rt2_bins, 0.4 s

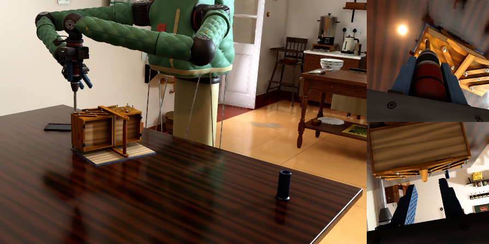R 673 -46 238, 8 83 -56, -99 10 0, 33. L 827 68 309, 0 0 -100, -100 0 0, 35. Camera 1955 1449 631, -78 -57 -27, -60 80 5

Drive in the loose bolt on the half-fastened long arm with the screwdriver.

0 128 128 128 128 128 128 178 130 129 126 128 128 128 196
